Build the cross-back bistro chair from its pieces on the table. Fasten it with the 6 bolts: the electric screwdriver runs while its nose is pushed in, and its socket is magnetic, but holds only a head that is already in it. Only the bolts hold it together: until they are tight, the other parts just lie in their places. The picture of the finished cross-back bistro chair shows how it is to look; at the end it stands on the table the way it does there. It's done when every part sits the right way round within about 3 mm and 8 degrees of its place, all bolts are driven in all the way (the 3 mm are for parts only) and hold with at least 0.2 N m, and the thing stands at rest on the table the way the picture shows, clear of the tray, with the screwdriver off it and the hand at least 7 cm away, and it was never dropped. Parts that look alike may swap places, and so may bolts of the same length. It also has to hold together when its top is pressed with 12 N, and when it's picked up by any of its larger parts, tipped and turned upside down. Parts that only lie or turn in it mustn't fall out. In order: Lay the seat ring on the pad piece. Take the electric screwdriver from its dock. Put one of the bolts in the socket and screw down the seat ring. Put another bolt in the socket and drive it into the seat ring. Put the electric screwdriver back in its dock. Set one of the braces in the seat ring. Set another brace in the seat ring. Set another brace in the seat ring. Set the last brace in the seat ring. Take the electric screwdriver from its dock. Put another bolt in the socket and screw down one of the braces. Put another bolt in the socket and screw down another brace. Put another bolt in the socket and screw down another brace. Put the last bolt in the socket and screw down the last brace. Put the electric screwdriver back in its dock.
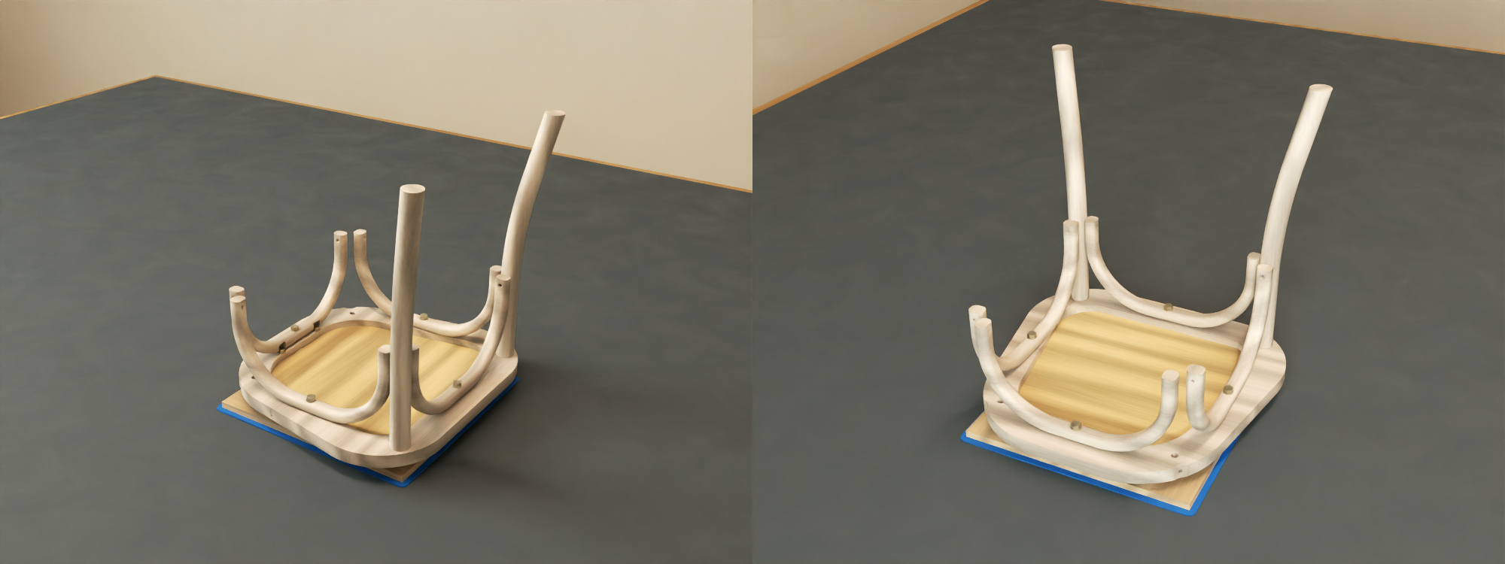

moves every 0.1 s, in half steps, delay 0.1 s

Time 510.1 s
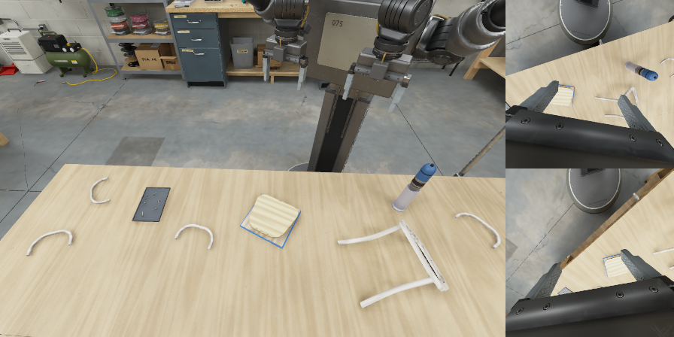C547 R523590427500600500584500445110e470517457 L578587392500600500584500445110e632503364

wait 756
B500500499
R498500502 L498500502 B500500494
R494500508500502500500 L490500502500502500500 B500500485
R488500518500506500500 L478500506500506500500 B500500473
R481500528500510500500 L468500509500510500500 B500500462
R477500532500510500500 L464500515500512500500 B500500453
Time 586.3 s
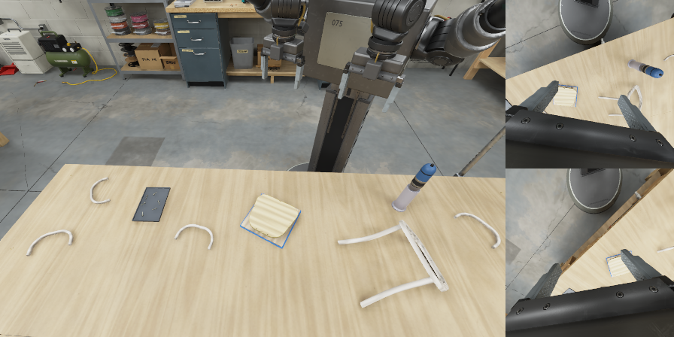C547 R519590433500600500579500439110e466518469 L571587393500600500579500439110e620503362

R479500532500510500500 L468498515500510500500 B500500444
R485500530500510500500 L472498515500510500500 B500500437
R491498528500510500500 L476500514500508500500 B500500429
R493498526500508500500 L478500516500508500500 B500500424
R494500524500506500500 L482500514500506500500 B500500420
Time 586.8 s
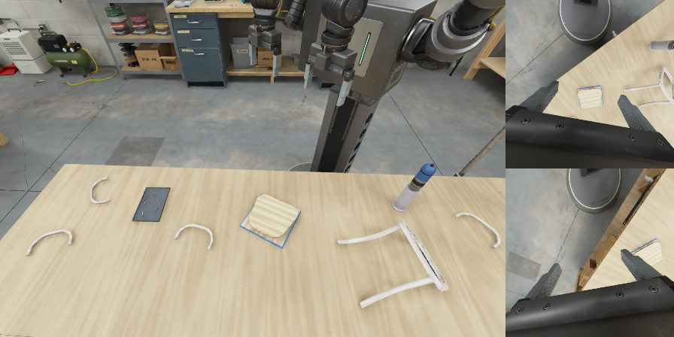C547 R507590460500600500557500418110e464518508 L544587407500600500557500418110e585503365

R496500520500504500500 L486500514498506500500 B500500417
R498500514500504500500 L490500510 B500500416
R502500508 L496498506500502502500 B500500417
B500500419
R502498496 L504500496 B500500421
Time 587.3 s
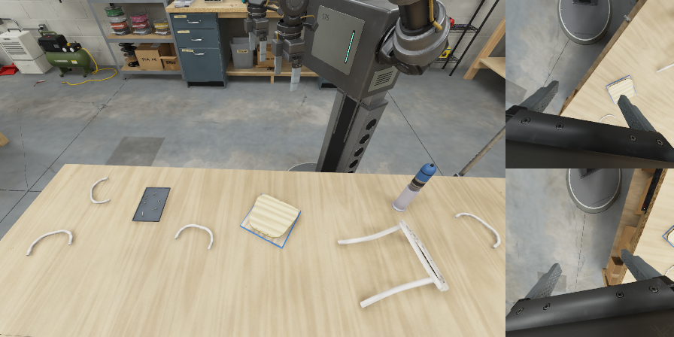C547 R504590493500600500527500404110e477518550 L521587430500600500527500404110e548503378

R500498492500498500500 L506500494500498500500 B500500427
R498500488500496500500 L506500490500496500500 B500500433
R498500484500494500500 L508500484500494500500 B500500441
R496500478500494500500 L510500478500494500500 B500500448
R495498474500494500500 L513500474500494500500 B500500458
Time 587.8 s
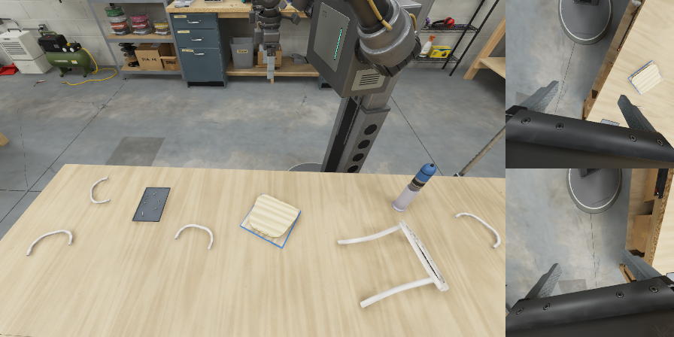C547 R508590514500600500505500400110e494518575 L511587449500600500505500400110e526503390

R493500470500492500500 L513500470500492500500 B500500468
R491500468500490500500 L511500468500490500500 B500500479
R489500466500490500500 L513500466500490500500e517496470 B500500490
R489500464500490500500 L513500466500490500500 B504500497
R493500468500490500500 L513500470500490500500 B512500500
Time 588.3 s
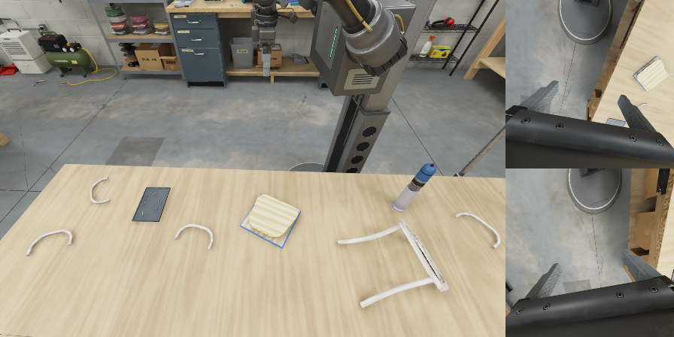C547 R508590515500600500504500400110e497518574 L511587449500600500504500400110e522502388

R492500478 L506500480 B523500500
R490502490 L498502490500496498500 B535500500
R488504498500498500500 B545500500
L492502500 B554500500
R496502500500500500500 B560500499
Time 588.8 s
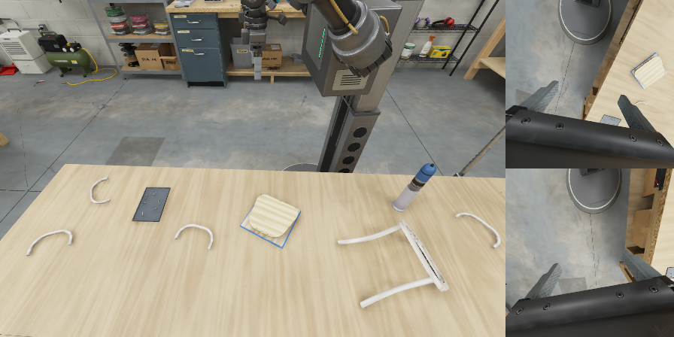C547 R491590510500600500508500400110e477518570 L496587445500600500508500400110e504503384

B566500499
L498500500 B568500498
B569500498
R500500502 B569500498
B566500499
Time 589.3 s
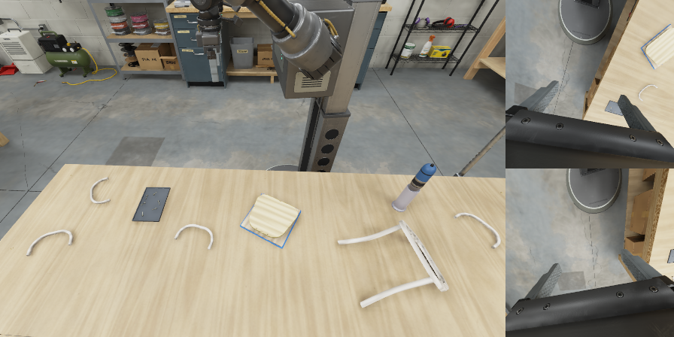C547 R456590507500600500507500400110e443518567 L461587442500600500508500400110e468503381

B561500499
B554500499
B545500499
B537500499
R504498500 B526500499
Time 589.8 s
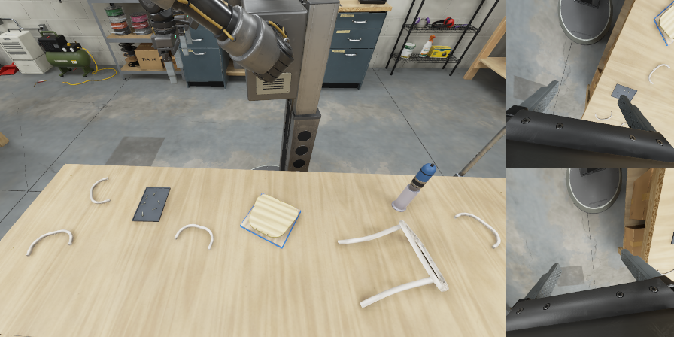C547 R429590506500600500507500400110e420518566 L434587440500600500507500400110e445503380

B514500500
L506498500 B504500502
R506496496500498500500 L510498496 B500500507
R504496490500496500500 L512498490500498502500 B500500514
R496500482500494500500 L508500482500494500500 B500500522
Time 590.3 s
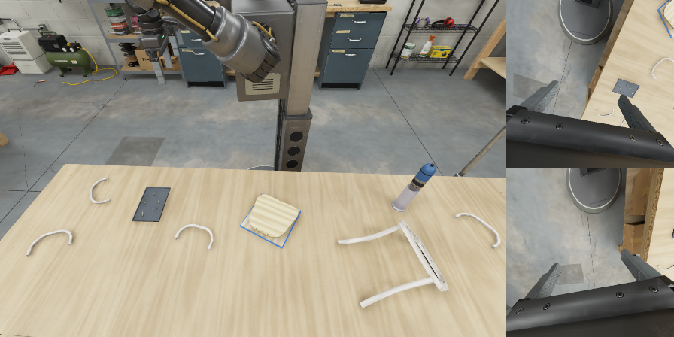C547 R422590504500600500509500400110e411518563 L428587439500600500508500400110e440503378

R491502474500494500500 L506502476500492500500 B500500530
R493502472500494500500e499492474 L509502474500492500500 B500500537
R499498474500492500500 L514498476500494500500 B500500544
R500498476500492502500 L516498478500494500500 B499500550
R500498476500494502500 L516498482500494500500 B499500555
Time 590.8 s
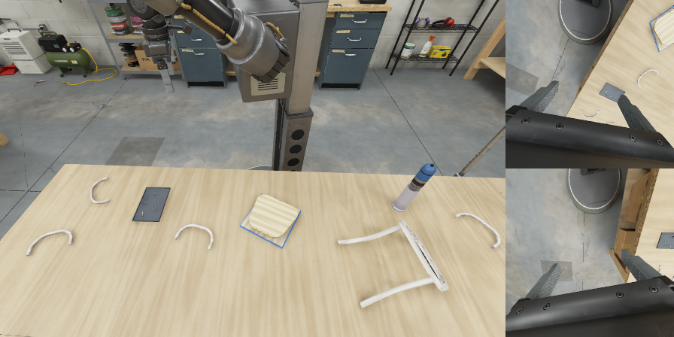C547 R419590488500600500524500403110e403517547 L435587425500600500525500403110e453503366

R498500478500494500500 L514500482500492500500 B500500562
R500500478500494500500 L512500482500494500500 B500500567
R500500480500494500500 L512502484500494500500 B500500572
R504500482500494500500 L514500488500494500500 B500500575
R506498486 L516498490 B500500581
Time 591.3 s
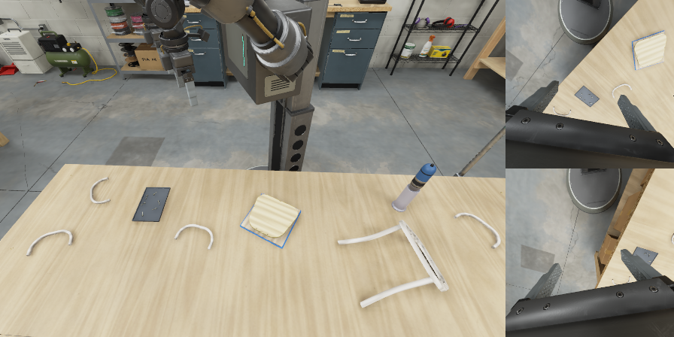C547 R421590458500600500553500415110e390517507 L456587403500600500553500415110e492504349

R506500486500496500500 L514498492500496500500 B500500584
R504500488500496500500 L512500492500496500500 B500500585
R504500490 L510500496 B500500586
R502500494500498500500 L506500498500498500500 B500500587
B500500587
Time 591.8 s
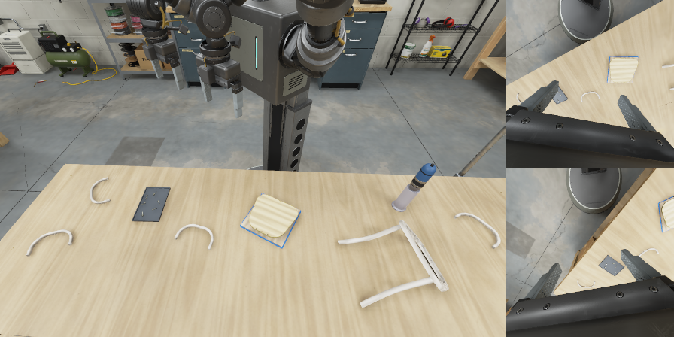C547 R434590428500600500578500438110e389517466 L485587387500600500578500438110e536504347

R502500500 L504500500 B500500589
L504500500 B500500587
R502498502 B500500585
R498498504 L496498502e498494508 B500500583
R494500506 L492498502 B500500580
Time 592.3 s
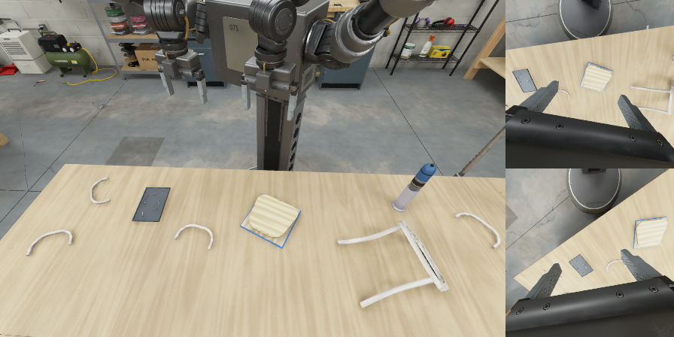C547 R454590405500600500594500465110e400517427 L515587382499600500594500465110e576504360

R492500508500502500500 L490498502500502498500 B500500577
R490500508500504500500 L488500502500504500500 B500500571
R488500508500504500500 L486500500500504500500 B500500567
R486500508500504500500 L484500498500504500500 B500500562
R486500508500506500500 L482500498500506500500 B500500556
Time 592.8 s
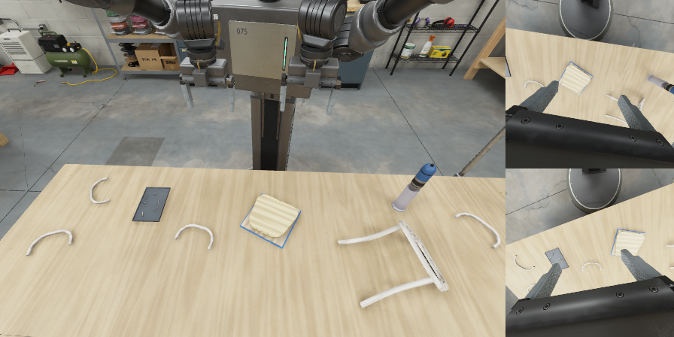C547 R473590393500600500599500489110e414517401 L538587385500600500599500489110e601503379

R484498508498506500500 L482500498500506500500 B500500549
R480500510500506500500 L478498496500506500500 B500500542
R478500510500506500500 L476498494500506500500 B500500536
R476500510500506500500 L476500494500508500500 B500500528
R476500508500508500500 L476500494500508500500 B500500521
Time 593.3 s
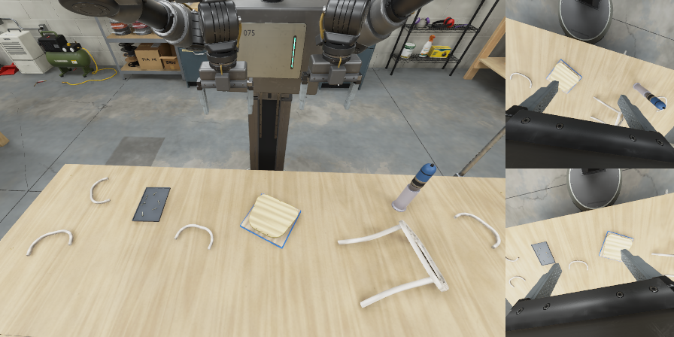C547 R483590388500600500600500500110e422517388 L548587388500600500600500500110e610503390

R476500510500508500500 L476500492500508500500 B500500514
R476500510500508500500 L476500492500506500500
R476500510500506500500 L476500492500506500500
R480500508500506500500 L478500494500506500500
R486500506 L486500496
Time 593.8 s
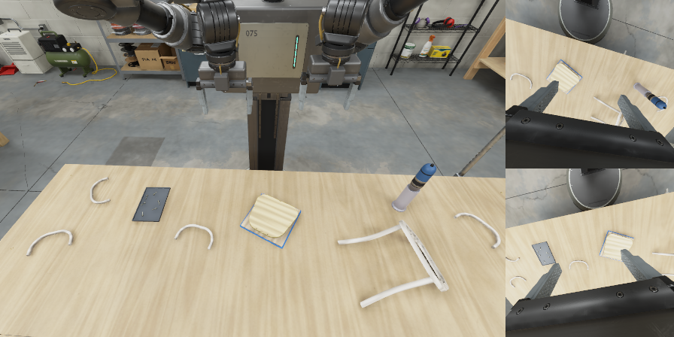C547 R481590389500600500600500497110e419518387 L546587387500600500600500497110e607503390

L494500498
hold
hold
hold
R498500500
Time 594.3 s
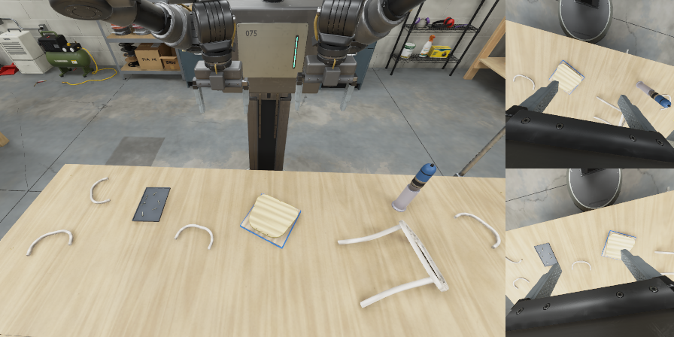C547 R479590390500600500600500496110e418518388 L544587387500600500600500496110e606503390

hold
hold
hold
hold
hold
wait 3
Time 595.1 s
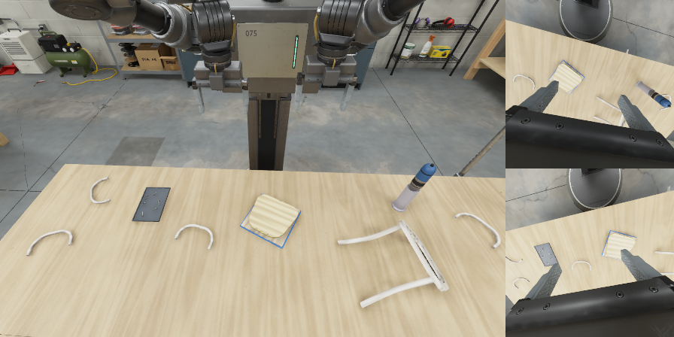C547 R479590390500600500600500496110e418518388 L544587387500600500600500496110e606503390

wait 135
L500502498500500500460
L506508490498496498460
L514518480498488498460
L529536459496478494460
L541550437494468494460e502514490
L550560421490462492463
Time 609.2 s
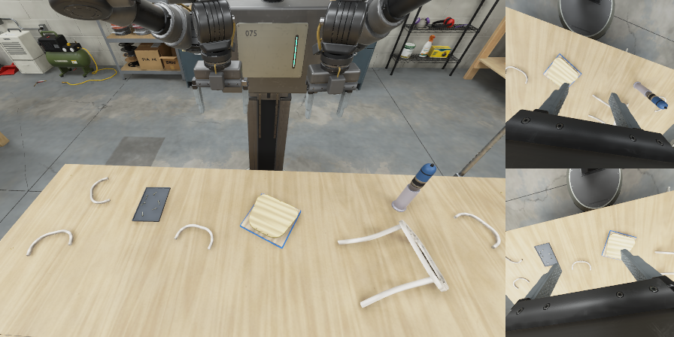C547 R479590390500600500600500496110e418518388 L549593380503600498600497509060e606506388

L552560413488458492500
L550562413486456490500e492528478
L550562411486456490500e484520482
L552566411484456492500
L554568411484458494500
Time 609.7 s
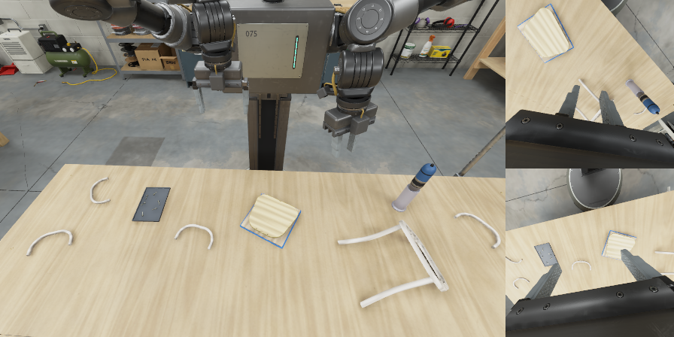C547 R479590390500600500600500496110e418518388 L561608358512599491590493544038e605513383

L560570411482458494500
L562566411482458494500e499550470
L558564409482456494500
L554562409480458496500e497562470
L550562409480458496500
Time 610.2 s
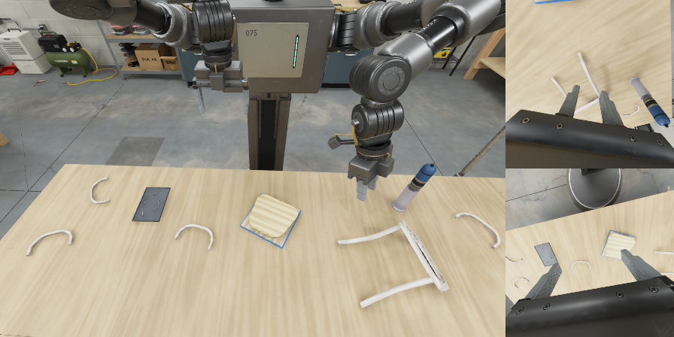C547 R479590390500600500600500496110e418518388 L574623339521597485570496571038e605523376

L550560407478458496500
L550560407478460498500
L552560409476460498500
L554560409476460498500e490582478
L554560407476460500500
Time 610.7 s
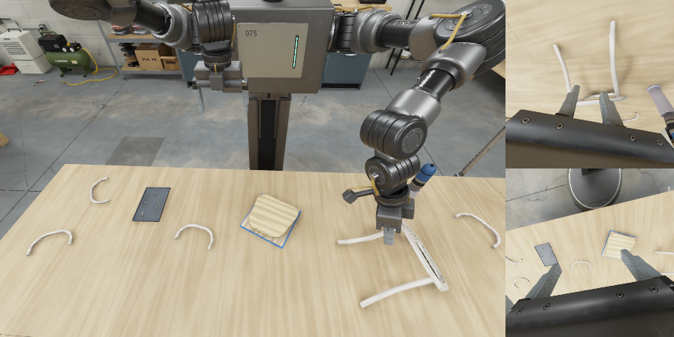C547 R479590390500600500600500496110e418518388 L588639315531592477539510592038e601544368

L552560413476462500500e482588482
L546554419478466500500e474584485
Re500502502 L531540441482476500500
L519528462488484500500
L506512482492492500500
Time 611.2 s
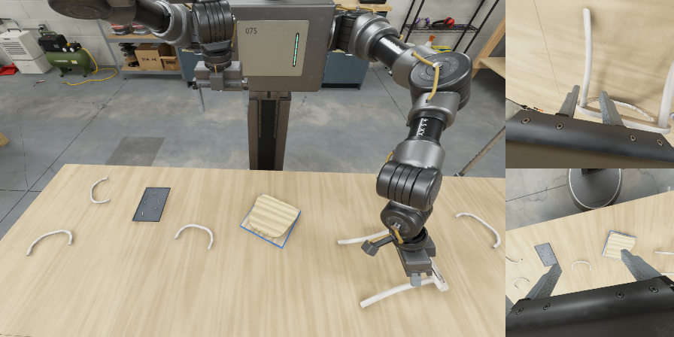C547 R479591390500600500600500496110e418518388 L598651298537589473515523596038e596562365

hold
hold
hold
hold
hold
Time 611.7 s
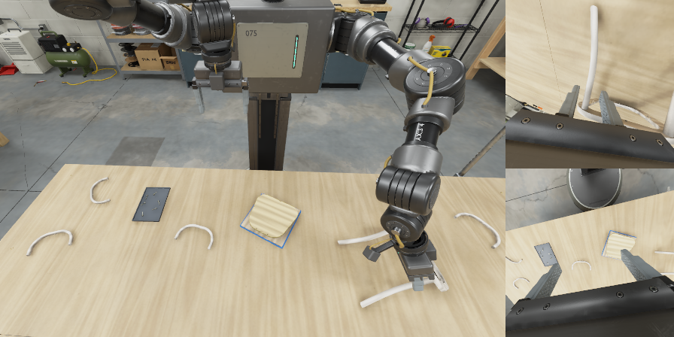C547 R479590390500600500600500496110e418518388 L598651297538588472514525596038e596562365

L500498500
hold
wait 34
L502504498
L504510496
L508520494
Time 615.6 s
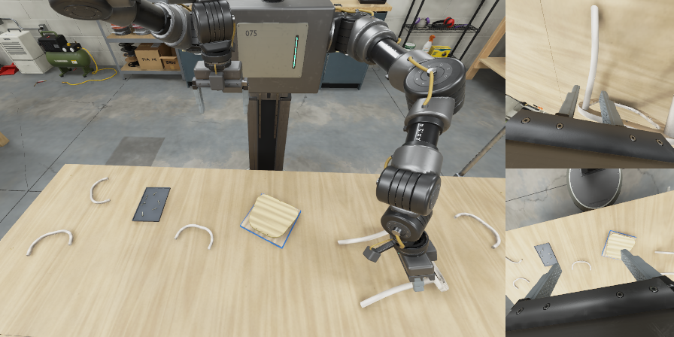C547 R479590390500600500600500496110e418518388 L598652297538588471514525596038e596563365

L512526492
L514528492
L512524492
L508518494
hold
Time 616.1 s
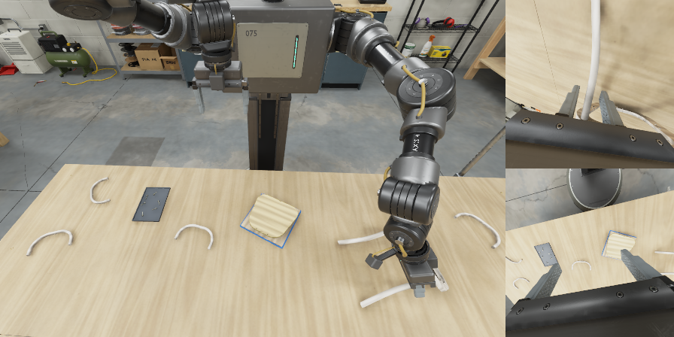C547 R479590390500600500600500496110e418518388 L601658295538588472514525596038e594568365

L500504500
hold
L500500500500500500463
hold
hold
hold
